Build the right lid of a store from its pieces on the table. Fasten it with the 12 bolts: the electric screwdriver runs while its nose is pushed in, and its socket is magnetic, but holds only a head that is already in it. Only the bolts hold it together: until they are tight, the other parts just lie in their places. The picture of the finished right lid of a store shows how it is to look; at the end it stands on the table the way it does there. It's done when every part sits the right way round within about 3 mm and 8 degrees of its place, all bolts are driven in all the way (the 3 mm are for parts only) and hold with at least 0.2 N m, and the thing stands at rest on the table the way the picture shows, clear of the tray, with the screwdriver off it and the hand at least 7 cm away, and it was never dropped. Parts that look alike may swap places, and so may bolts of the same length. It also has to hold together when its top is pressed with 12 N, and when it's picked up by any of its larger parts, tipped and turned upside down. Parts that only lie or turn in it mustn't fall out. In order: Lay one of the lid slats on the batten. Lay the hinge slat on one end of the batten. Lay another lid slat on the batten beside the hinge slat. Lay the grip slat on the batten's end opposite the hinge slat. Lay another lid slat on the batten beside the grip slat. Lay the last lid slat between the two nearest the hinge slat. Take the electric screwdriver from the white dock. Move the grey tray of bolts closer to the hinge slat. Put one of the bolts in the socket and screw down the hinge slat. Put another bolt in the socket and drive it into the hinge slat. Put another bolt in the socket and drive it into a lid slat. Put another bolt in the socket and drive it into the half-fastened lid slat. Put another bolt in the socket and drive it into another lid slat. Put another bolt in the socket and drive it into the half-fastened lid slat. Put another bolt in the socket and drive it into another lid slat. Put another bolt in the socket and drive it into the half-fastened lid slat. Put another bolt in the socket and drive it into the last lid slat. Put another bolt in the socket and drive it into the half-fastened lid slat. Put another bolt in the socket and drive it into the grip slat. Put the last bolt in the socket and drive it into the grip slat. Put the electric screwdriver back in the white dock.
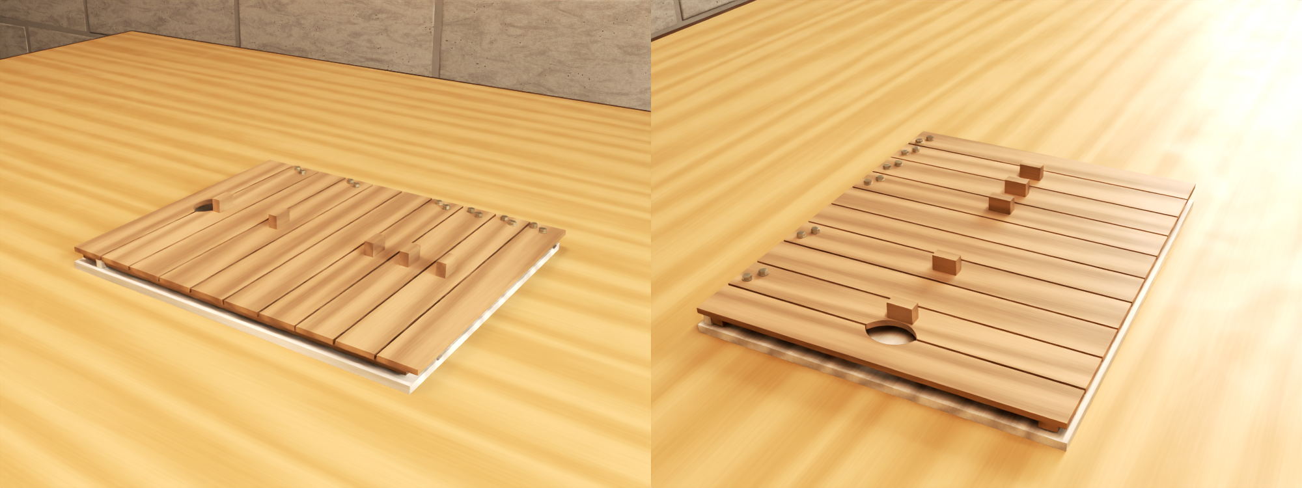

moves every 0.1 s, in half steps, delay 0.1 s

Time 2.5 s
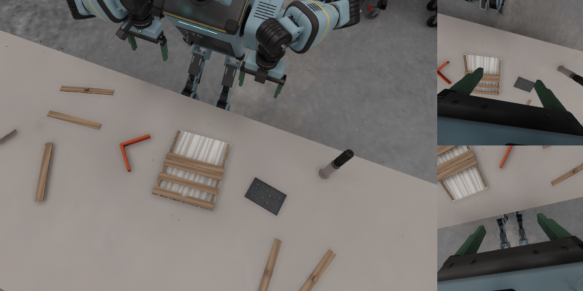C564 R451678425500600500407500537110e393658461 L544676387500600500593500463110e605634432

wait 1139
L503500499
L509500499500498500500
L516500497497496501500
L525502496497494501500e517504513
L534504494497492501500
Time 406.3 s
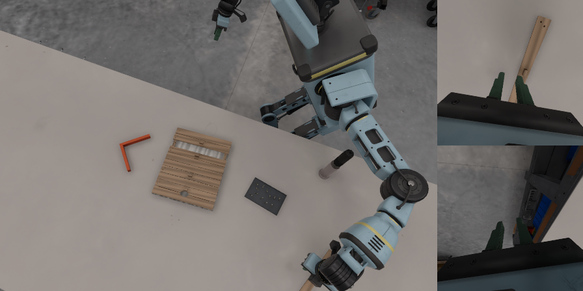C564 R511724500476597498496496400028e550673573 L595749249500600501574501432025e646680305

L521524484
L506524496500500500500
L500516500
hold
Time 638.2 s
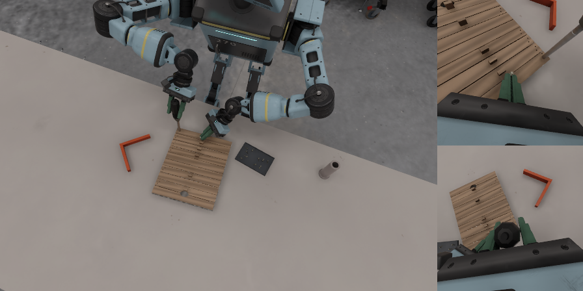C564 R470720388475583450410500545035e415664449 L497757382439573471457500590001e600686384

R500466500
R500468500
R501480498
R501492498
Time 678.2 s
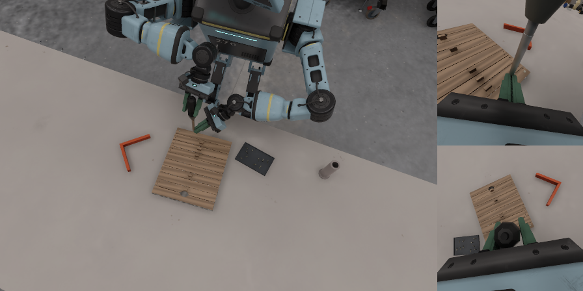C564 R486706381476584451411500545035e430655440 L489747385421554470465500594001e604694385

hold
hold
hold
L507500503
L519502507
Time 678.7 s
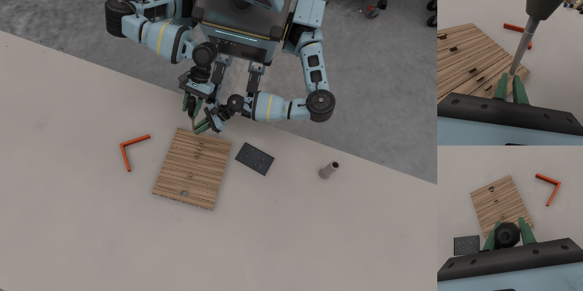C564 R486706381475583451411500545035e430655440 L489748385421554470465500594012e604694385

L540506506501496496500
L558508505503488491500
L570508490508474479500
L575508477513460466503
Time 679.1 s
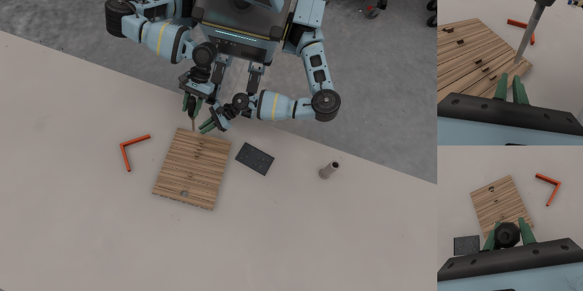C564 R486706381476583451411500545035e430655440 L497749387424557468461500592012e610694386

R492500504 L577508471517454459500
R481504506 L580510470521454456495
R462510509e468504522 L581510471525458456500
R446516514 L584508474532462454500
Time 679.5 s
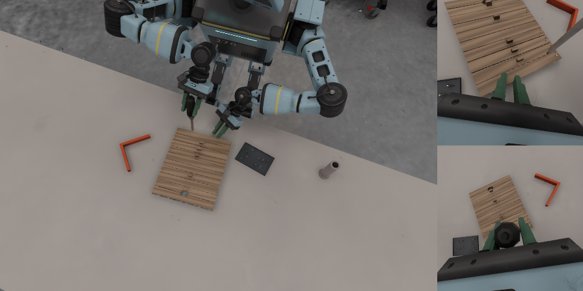C564 R485706382475583451411500545035e428655441 L514751381454578457435504576010e609684385

R438522517 L583506478538468456500
R436524517 L582506479543472458500
R453522512 L582504481549476461500
R471522508 L581502483552482464500
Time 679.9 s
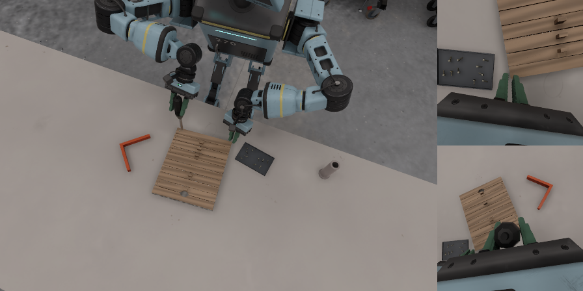C564 R472711385476583451410500545035e418659449 L532752377491596474420509560010e610675386

R488520504 L578500484556486470500
R497518501 L574500489558490475500
R500512500 L560508493549492482500
R500506500 L543518495535494485500
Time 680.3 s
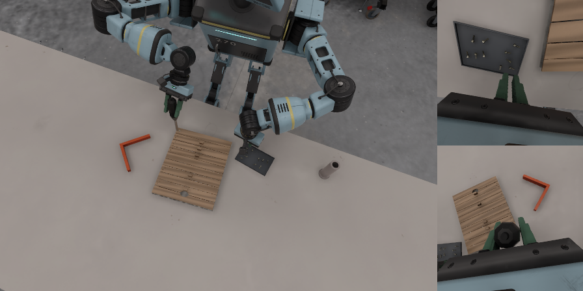C564 R468716386475583451411500545035e415662451 L549753374514598516416504554010e613678386

L525524496518498492500e488516498
L509524499506500496500
L503514499
L500508500
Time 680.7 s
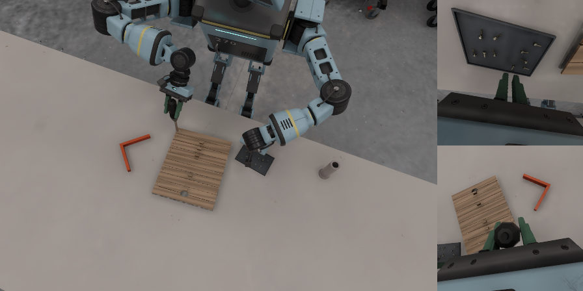C564 R468716386476583451410500545035e415662451 L555757373520592533415500552010e611682385

hold
hold
hold
hold
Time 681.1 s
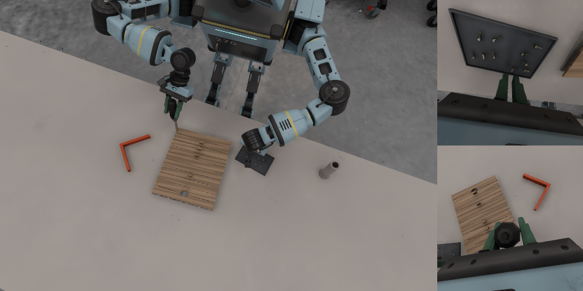C564 R468717386476583451411500545035e415662451 L555758373520592532415500552010e611682385

hold
hold
hold
hold
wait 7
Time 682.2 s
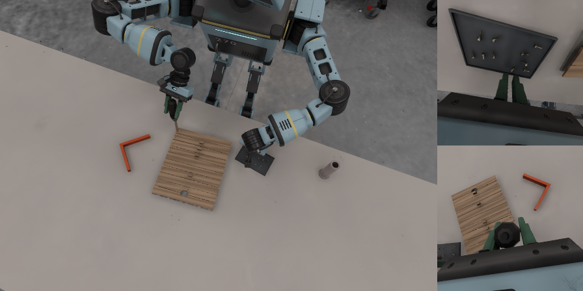C564 R468717386476583451411500545035e415662451 L555758373520593532415500552010e611682385

hold
hold
hold
hold
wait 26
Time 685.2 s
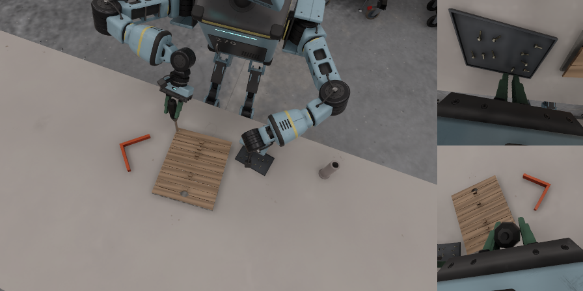C564 R468717386476583451411500545035e415662451 L555758373520593532415500552010e611682385

hold
hold
hold
hold
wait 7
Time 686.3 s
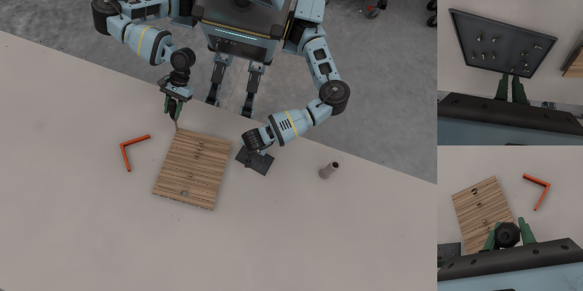C564 R468717386476583451411500545035e415662451 L555758373520593532415500552010e611682385

hold
hold
hold
hold
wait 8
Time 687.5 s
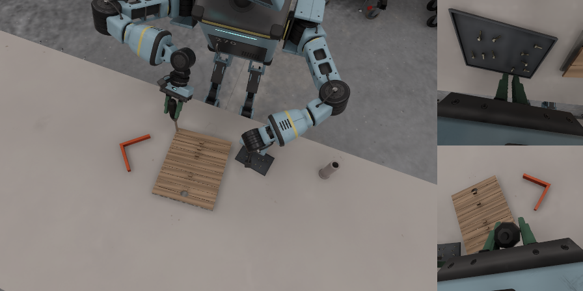C564 R468717386476583451411500545035e415662451 L555758373520593532415500552010e611682385

hold
hold
hold
hold
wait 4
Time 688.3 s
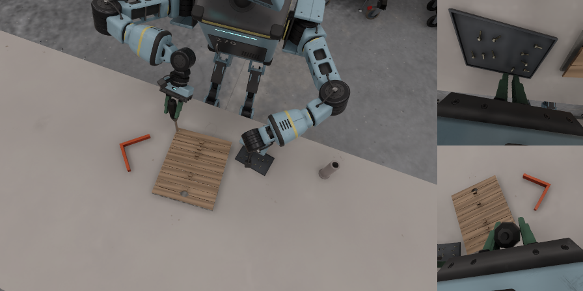C564 R468717386476583451411500545035e415662451 L555758373520593532415500552010e611682385

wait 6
R500500500 L500502500
R500502500 L500506500
L500514500
L500518500
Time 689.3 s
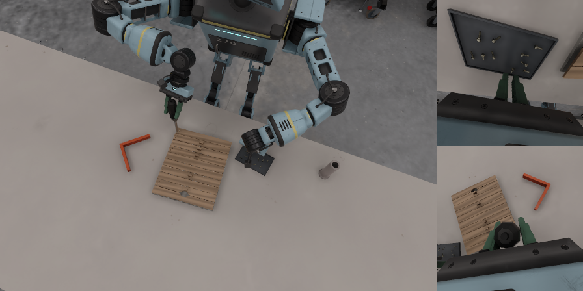C564 R468717386475583451411500545035e415662450 L555759373520593532415500552010e611682385

R501500503 L499516502
L500510500
R500500500
hold
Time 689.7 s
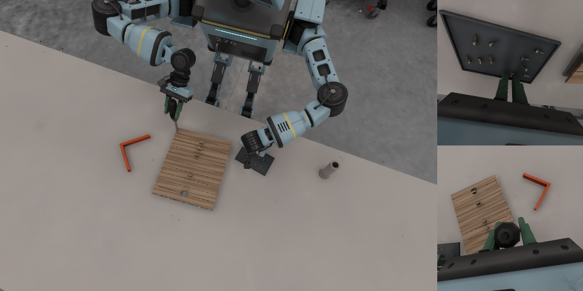C564 R468717386476583451410500545035e415662450 L555761373520592532415500552010e610684385

R501500498
hold
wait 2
R500500500
hold
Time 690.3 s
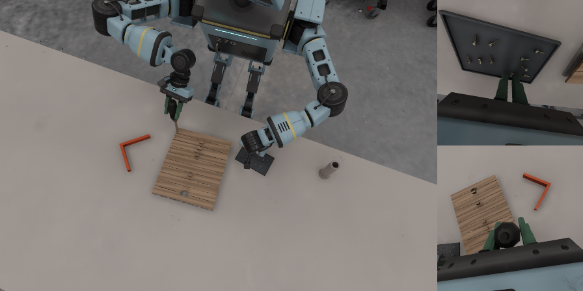C564 R468718386475584451411500545035e415663450 L555761373520592532415500552010e610684385

hold
hold
L500502500500500500490
hold
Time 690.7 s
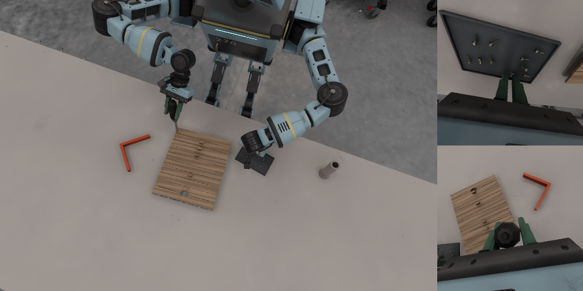C564 R468718386476584451411500545035e415663450 L555761373520592532415500552008e610684385

hold
R501500503
L503498499
R500498500 L502488501
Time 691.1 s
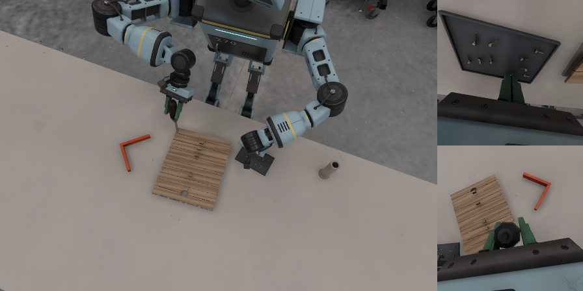C564 R468718386475583451411500545035e415663450 L555761373520592532415500552001e610684385

L500476500
L500472500
L500478500
hold
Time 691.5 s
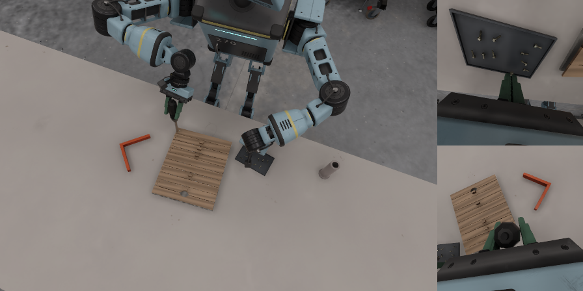C564 R468718386476584451411500545035e415663450 L555757373520593532415500552001e611683385

hold
hold
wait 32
L497498501
R501500503 L493492502499500504500
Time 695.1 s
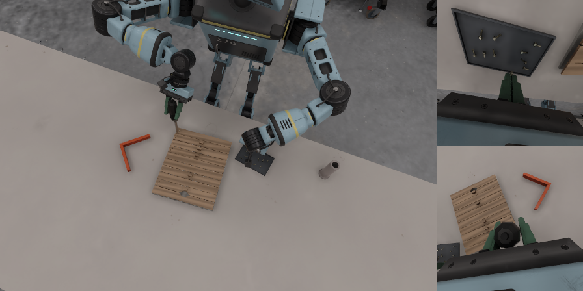C564 R468718386476583451411500545035e415663450 L555756373520592532415500552001e611682385

R501502503 L483486504495502507500
R500504500 L456490509486506516500e498484499
R500504500e500500500 L427496513477510528500
R499504502 L405498520470514536500
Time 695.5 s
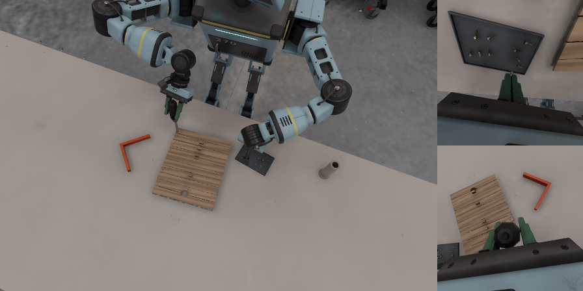C564 R468719386475583451411500545035e415663450 L550754374515595527416498554001e611680385

R500506500 L394496522466514541500
R500508500 L391500523464514540500
R500512500 L388498520462514539500e469502497
L385498521460516538500
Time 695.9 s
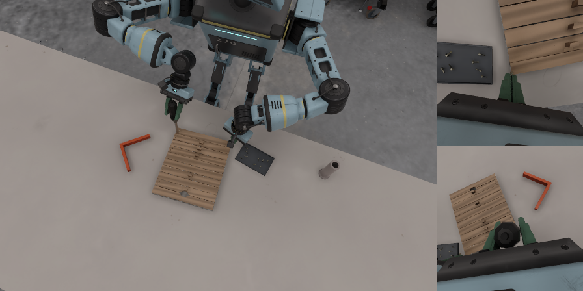C564 R468719386475583451411500545035e415663450 L528754378490599502424491564001e608680385

R500510500 L387496522459516536500
L389494523459514536500
L394492522460514534500
L406494518464512529500e442528502
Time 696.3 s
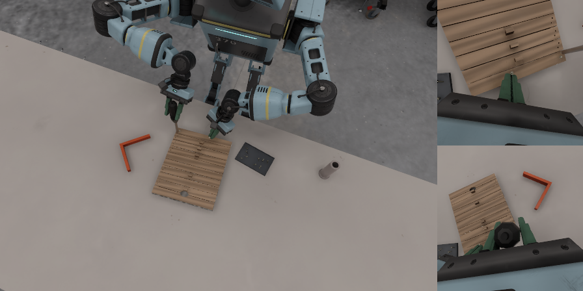C564 R468720386475583451411500545035e415663450 L504753382464590476434493575001e597682384

L424498514469508525500
L452508510479506516500
L475518504488504508500
R500510500 L489524500
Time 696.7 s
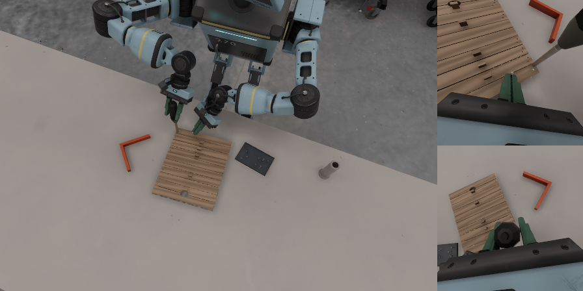C564 R468720386475583451411500545035e415664450 L488753386447575460440500580001e587688385

L498522499499500502500
L501516498
L501508498
hold
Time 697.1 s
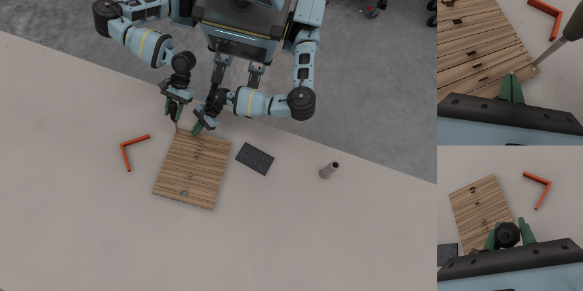C564 R468720386475583450411500545035e415664450 L486757386445573459441500580001e586692385

hold
hold
R498510499
hold
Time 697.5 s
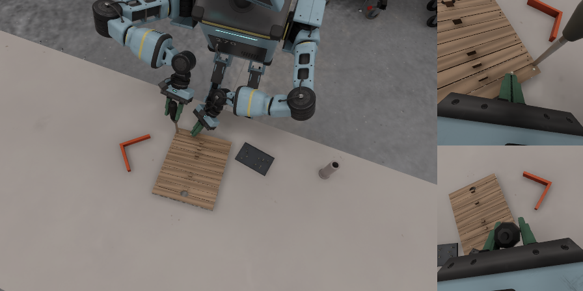C564 R468720386475583450411500545035e415664450 L486757386445573459440500580001e586692385

hold
hold
hold
hold
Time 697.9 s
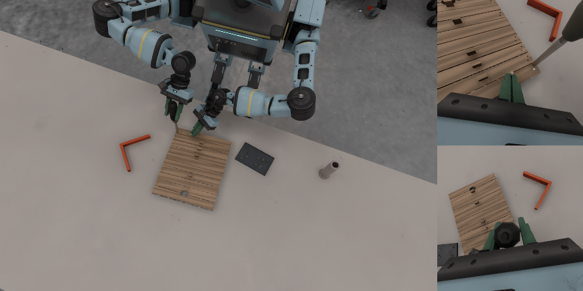C564 R468720386475583450410500545035e415664450 L486757386445573459440500580001e586692385

hold
hold
hold
R500508500
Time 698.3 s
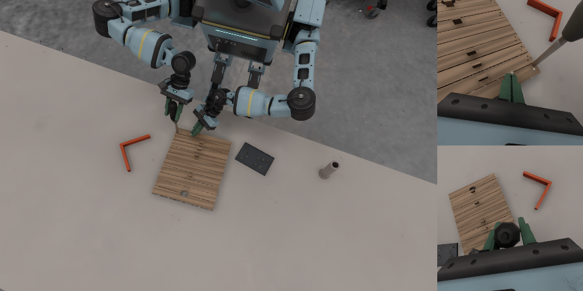C564 R468721386475583451410500545035e415664450 L486757386445573459440500580001e586692385

hold
hold
hold
hold
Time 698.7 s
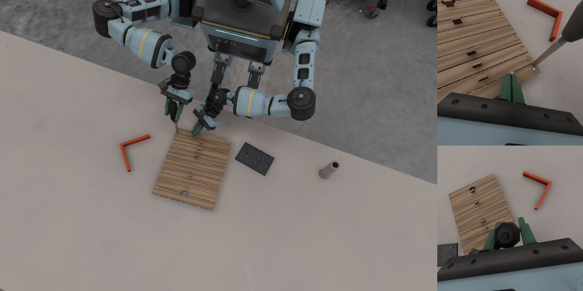C564 R468721386475583450411500545035e415664450 L486757386445573459440500580001e586692385

R500510500
hold
hold
hold
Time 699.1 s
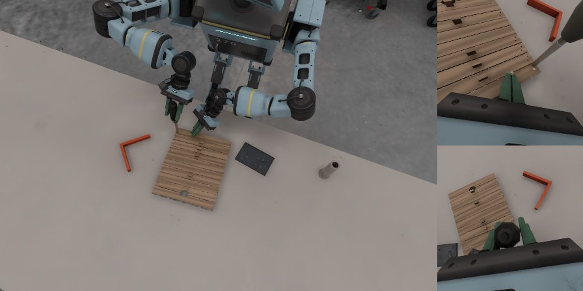C564 R468721386475583450411500545035e415664450 L486757386445573459440500580001e586692385

hold
hold
hold
hold
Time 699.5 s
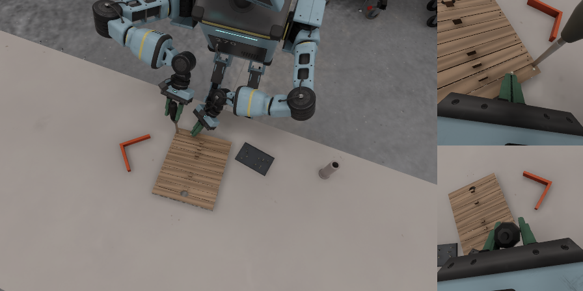C564 R468721386475583450411500545035e415664450 L486757386445573459440500580001e586692385

R498508499
hold
hold
R500500500
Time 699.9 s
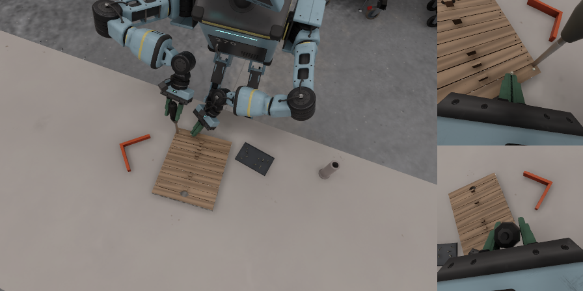C564 R468721386476583450410500544035e414664450 L486757386445573459440500580001e586692385

R500492500
R500482500
R500472500
R500466500
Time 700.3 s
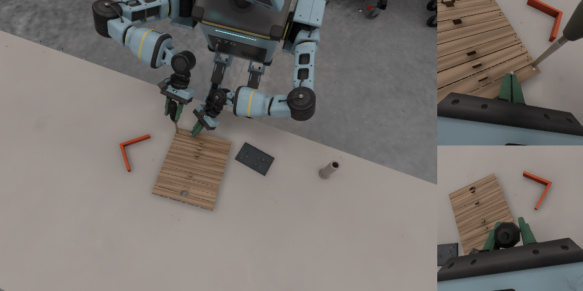C564 R468719386475583451410500545035e415664450 L486757386445573459441500580001e586692385

R499474502e502482505
R500486500
hold
hold
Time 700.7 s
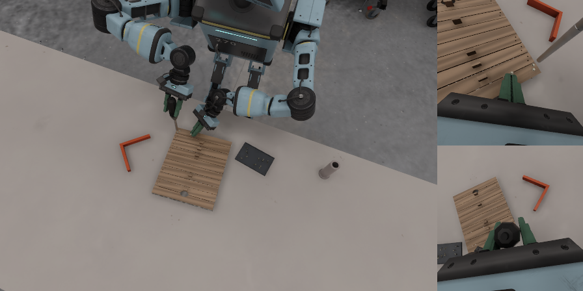C564 R468714386475583451411500545035e415661451 L486757386445573459441500580001e586692385

hold
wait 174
R500496500
R500490500 L500500500
R503482499 L500492500500500500500
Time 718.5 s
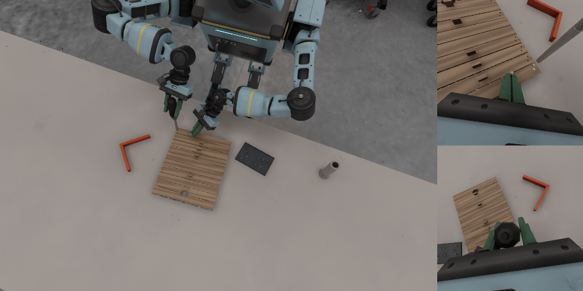C564 R468714386476583451411500545035e415661451 L486757386445573459441500580001e586692385

R514472497 L496484500495510507500
R528462493 L490478503492522516500
R542464490 L486482503490528522500
R548476486 L485486505490530522500
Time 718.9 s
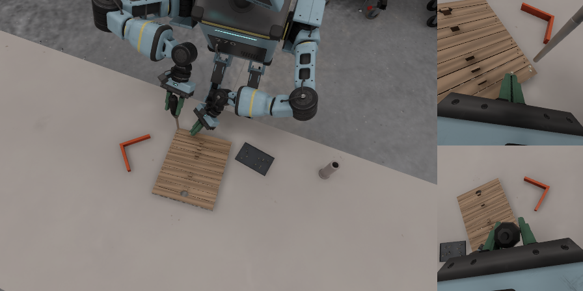C564 R471709385476584451410500545035e417658450 L485754386438569462447500585001e589692385

R541488488 L490488505491524518500
R526492493 L495488502494514511500
R513494499 L496490500496506505500
R504496500 L497494501499502502500
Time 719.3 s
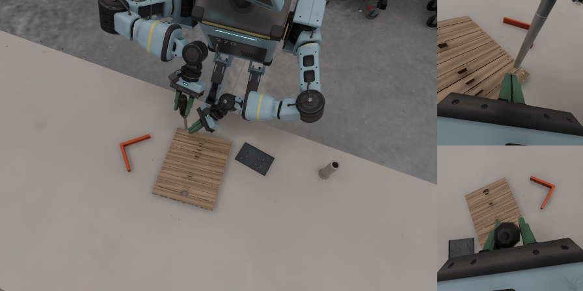C564 R479706383475584451411500545035e424655444 L483751387425558469462500592001e595695385

hold
L500498500
hold
hold
